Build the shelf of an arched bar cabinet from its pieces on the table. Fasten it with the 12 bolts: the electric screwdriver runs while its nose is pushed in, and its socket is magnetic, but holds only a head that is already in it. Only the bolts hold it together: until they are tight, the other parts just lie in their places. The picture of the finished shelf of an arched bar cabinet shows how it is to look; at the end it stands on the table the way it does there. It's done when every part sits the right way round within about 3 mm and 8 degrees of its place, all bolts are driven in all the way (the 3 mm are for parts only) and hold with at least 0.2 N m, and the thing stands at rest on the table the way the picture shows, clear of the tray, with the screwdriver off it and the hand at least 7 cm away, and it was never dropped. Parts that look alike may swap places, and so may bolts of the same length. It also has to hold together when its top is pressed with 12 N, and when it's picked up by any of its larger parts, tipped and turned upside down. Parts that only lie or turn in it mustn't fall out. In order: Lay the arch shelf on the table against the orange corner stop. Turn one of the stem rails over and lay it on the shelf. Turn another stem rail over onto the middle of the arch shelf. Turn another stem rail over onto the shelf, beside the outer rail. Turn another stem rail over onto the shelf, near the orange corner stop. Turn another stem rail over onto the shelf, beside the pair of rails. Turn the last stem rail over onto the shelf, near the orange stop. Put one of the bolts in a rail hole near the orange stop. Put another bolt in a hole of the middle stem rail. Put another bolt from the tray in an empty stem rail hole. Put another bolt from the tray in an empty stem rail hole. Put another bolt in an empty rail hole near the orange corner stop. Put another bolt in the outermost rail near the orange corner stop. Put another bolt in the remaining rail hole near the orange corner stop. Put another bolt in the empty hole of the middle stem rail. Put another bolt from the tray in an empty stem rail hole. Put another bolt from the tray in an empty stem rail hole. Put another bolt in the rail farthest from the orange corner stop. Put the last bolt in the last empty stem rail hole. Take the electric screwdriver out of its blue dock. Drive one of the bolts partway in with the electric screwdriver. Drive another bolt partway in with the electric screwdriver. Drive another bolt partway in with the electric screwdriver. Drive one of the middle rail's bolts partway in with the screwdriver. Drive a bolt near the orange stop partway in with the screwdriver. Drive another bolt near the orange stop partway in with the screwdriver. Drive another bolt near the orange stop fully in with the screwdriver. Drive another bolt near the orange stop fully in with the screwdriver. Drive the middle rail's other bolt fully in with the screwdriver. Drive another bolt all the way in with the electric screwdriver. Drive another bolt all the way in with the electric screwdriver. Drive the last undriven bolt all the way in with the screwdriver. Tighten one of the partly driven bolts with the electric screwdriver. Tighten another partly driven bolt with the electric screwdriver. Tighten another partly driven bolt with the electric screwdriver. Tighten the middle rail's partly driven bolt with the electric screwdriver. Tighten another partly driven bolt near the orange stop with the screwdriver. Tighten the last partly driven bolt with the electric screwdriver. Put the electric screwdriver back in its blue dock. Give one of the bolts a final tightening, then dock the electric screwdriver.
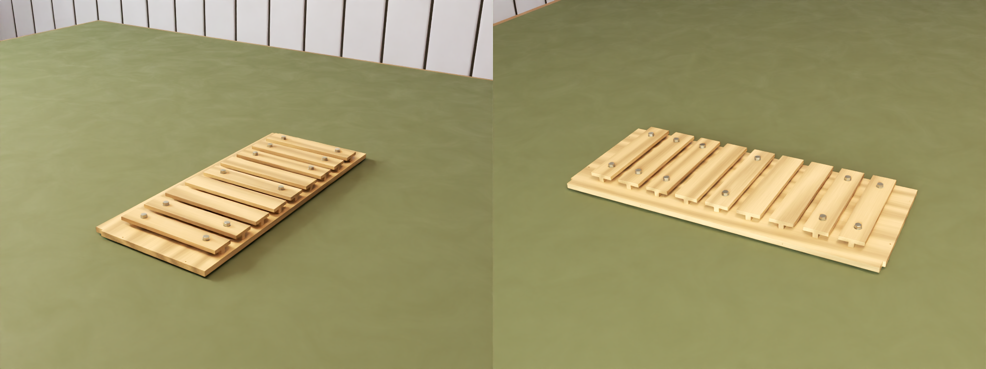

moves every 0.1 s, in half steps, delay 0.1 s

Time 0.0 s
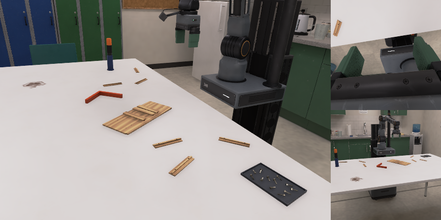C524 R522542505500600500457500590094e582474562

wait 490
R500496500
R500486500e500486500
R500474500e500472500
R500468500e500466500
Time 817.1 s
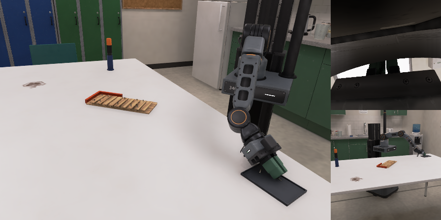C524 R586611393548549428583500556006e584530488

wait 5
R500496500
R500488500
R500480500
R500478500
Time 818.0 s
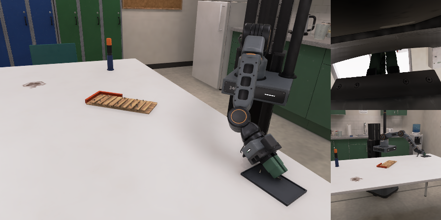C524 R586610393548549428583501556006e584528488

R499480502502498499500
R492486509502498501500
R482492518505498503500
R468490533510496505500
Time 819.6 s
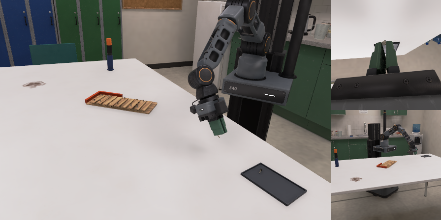C524 R546601435534587464573500569006e569505507

R434502571519492519500
R434502571519492519500
R434500571519492519500
R434500571519492519500
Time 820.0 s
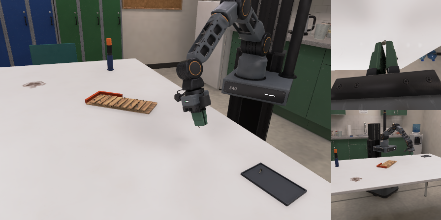C524 R532601450523595478568501573006e566503512

R434500571519492519500
R434500571517492520500
R434500571517492520500
R434502571517492520500
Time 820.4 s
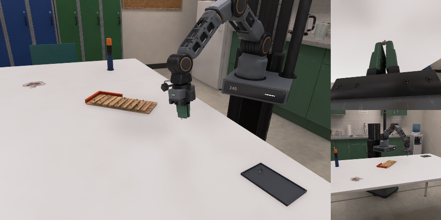C524 R517601466510599491564501577006e563501517

R434502571517492520500
R436502570517492522500
R436502572515492523500
R434502571515492523500
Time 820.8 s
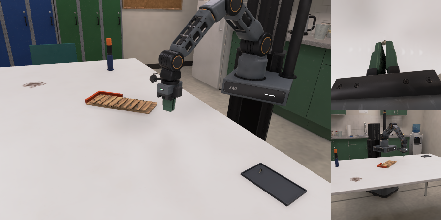C524 R503601481495600503559500581006e559501521

R433502569515492521500
R435502568515492521500
R442502564513492521500
R455502551512494517500
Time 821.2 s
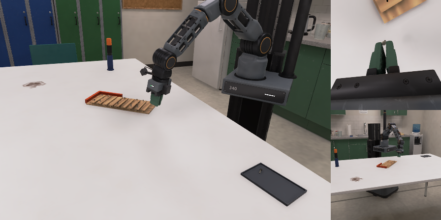C524 R489602496479597513554500584006e556501526

R467504535508496512500
R481510519
R492514509
R497508503501500502500
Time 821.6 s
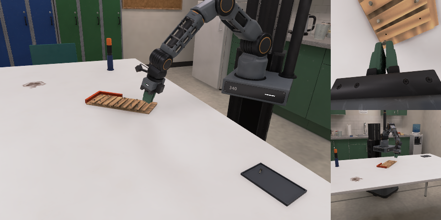C524 R483603503472595516552500585006e554503527

hold
hold
hold
hold
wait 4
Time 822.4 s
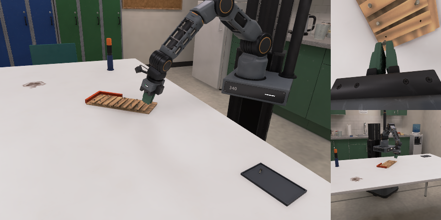C524 R483604503471594517552501585006e554503527

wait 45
R500504500
R500510500
R500512500
R498510501
R498510501
